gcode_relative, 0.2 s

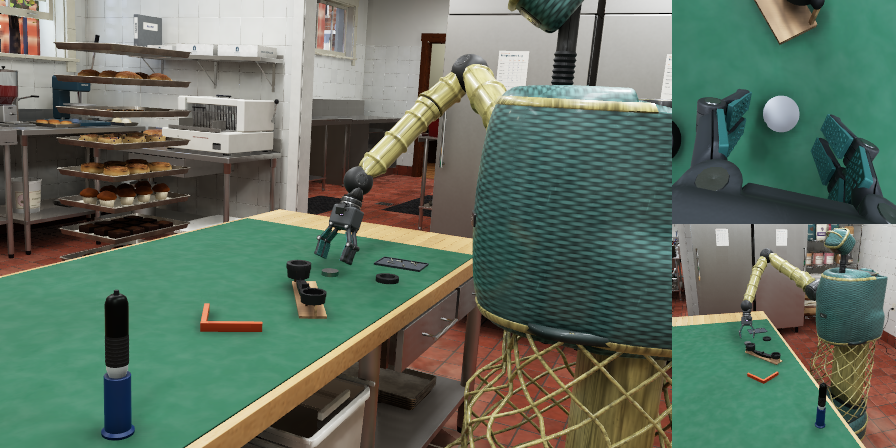R 549 -429 54, 22 36 -91, 86 -52 0, 81. Base. Camera 323 1434 523, 12 -97 -20, -99 -13 5

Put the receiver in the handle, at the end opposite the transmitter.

G91 G1 X1.4 Y2.5 Z0.0 A-3.7 B2.1 C1.9 S76.9
